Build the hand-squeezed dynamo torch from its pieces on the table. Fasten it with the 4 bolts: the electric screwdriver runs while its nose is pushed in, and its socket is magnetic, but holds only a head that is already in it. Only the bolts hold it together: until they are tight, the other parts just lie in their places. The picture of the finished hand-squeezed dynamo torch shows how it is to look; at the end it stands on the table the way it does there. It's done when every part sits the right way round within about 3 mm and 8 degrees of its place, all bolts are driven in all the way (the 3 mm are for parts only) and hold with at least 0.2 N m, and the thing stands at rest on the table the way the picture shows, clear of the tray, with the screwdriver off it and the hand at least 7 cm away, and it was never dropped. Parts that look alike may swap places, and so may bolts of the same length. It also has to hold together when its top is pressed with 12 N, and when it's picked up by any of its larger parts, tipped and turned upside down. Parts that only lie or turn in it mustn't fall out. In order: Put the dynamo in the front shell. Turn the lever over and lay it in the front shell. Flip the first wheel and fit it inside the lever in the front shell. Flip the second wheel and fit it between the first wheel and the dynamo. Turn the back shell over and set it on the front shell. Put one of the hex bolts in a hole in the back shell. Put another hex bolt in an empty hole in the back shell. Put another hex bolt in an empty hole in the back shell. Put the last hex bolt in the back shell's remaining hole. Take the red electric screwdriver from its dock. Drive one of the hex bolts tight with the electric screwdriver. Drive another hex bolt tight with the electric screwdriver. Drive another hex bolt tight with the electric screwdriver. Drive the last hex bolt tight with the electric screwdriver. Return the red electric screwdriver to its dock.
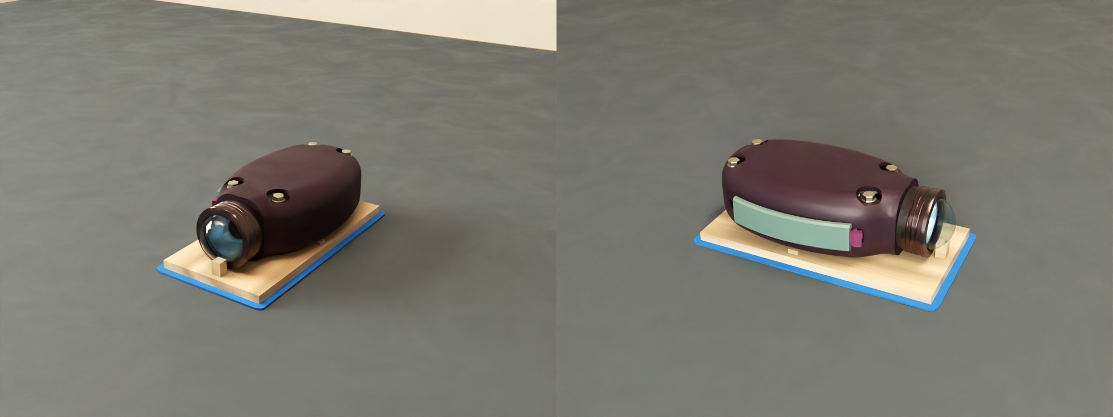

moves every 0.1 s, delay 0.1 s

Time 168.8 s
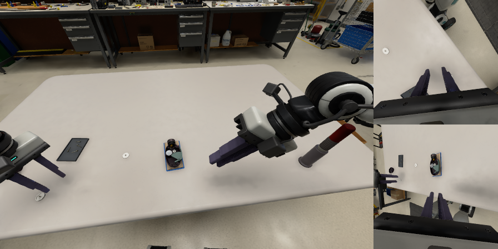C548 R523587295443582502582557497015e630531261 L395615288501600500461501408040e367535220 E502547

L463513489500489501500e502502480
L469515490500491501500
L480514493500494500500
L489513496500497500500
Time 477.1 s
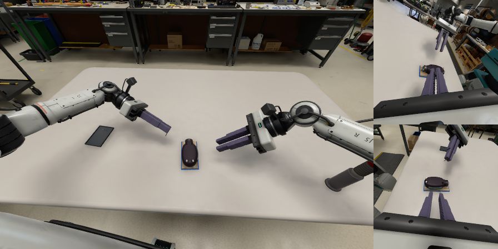C548 R533608321427567509513500599020e624556253 L492603335586538466489450414006e401561293 E512547

L530503494517508481500
L529504494517506480500
L528506494516505481500
L526508495515504483500
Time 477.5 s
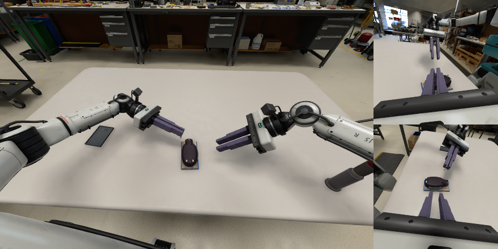C548 R533608321427568509513500599020e624556253 L505605332591520464468479407006e409571293 E512547

L522511496513503486500
L515513497509502490500
L508512498506501494500
L504510500503500497500
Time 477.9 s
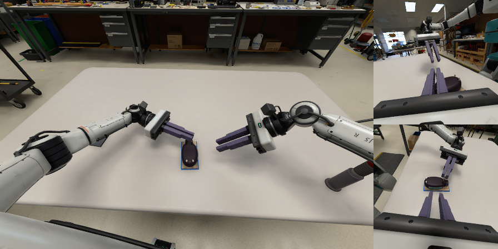C548 R533608321427568509513500599020e624556253 L512610331592510463463499407006e417578293 E512547

L501508500
L500504500
L500502500
hold
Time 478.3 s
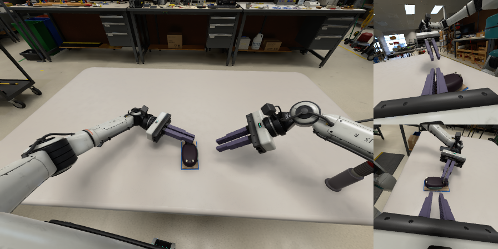C548 R533608321427567509513500599020e624556253 L512612331593510464463500407006e419579293 E512547

hold
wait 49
L500502500498501501500
L501503500496501502500
L501503500
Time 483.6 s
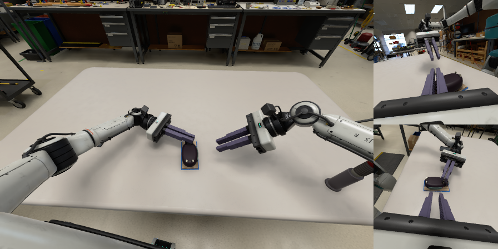C548 R533608321427567509513500599020e624556253 L512613331592510463463498407006e420579294 E512547

hold
L499501500
hold
L501501500
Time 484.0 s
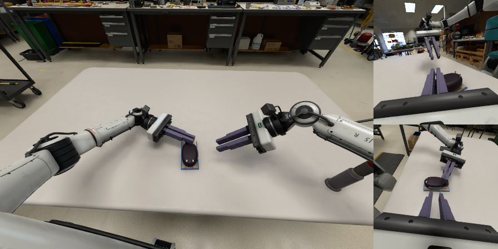C548 R533608321427567509513500599020e624556253 L512613331592510462463496407006e420579294 E512547

hold
L500500500
hold
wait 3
L500501501
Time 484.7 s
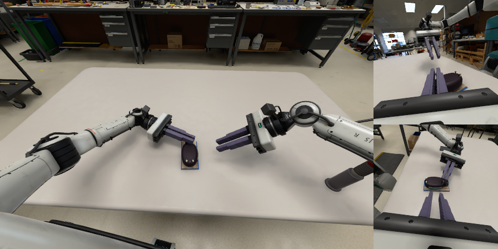C548 R533608321427567509513500599020e624556253 L512613331592510462463496407006e421579294 E512547

L500501500
hold
hold
L500500501
L500500500
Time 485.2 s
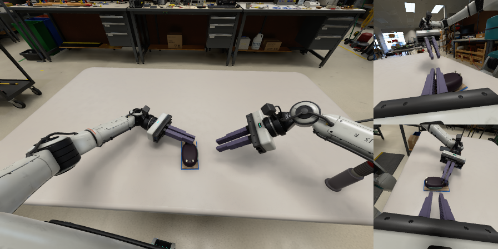C548 R533608321427567509513500599020e624556253 L512614331592510462463496407006e421579294 E512547

hold
hold
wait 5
L500501500
hold
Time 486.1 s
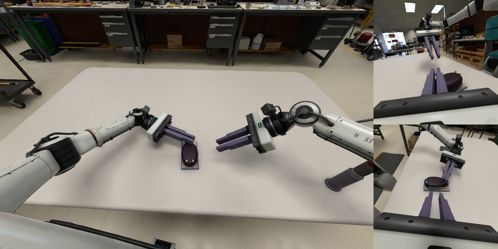C548 R533608321427567509513500599020e624556253 L512614331592510462463496407006e421580294 E512547

hold
L500501500
hold
hold
hold
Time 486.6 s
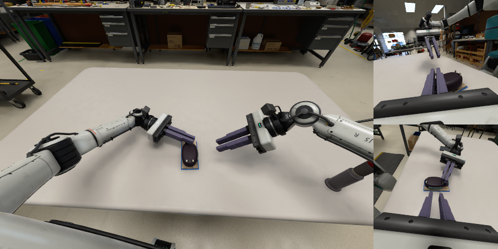C548 R533608321427567509513500599020e624556253 L512614331592510462463496407006e421580294 E512547

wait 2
L500501500
L500503500
L500504500
L500504500
L500503500
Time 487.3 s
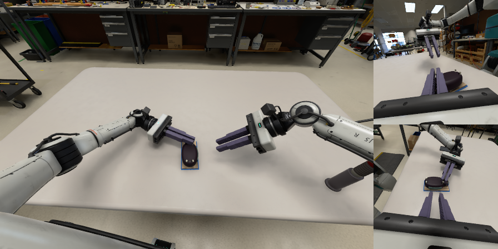C548 R533608321427567509513500599020e624556253 L512615331592510462463496407006e422580294 E512547

L500503501
hold
L500501500
L500500500500499500500
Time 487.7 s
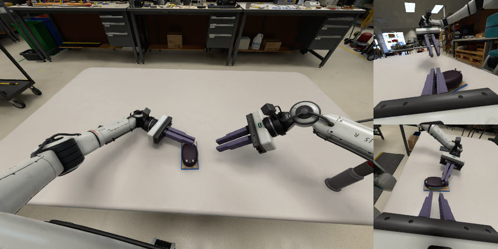C548 R533608321427567509513500599020e624556253 L512616331592510462462496407006e423580294 E512547

hold
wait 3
L500500500500500500514
L500500500500500500505
hold
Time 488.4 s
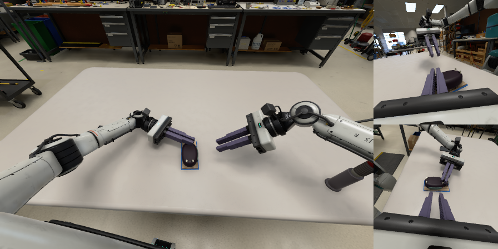C548 R533608321427567509513500599020e624556253 L512616331592510463463496407006e422580294 E512547

hold
hold
hold
hold
